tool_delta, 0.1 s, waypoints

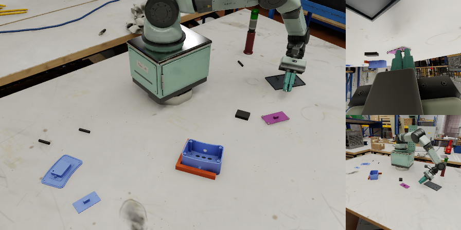R 462 761 1061, -23 70 -68, 96 8 -25, 6. Camera 816, 0 65 76, 100 0 0

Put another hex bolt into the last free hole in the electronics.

R460495543502465497497
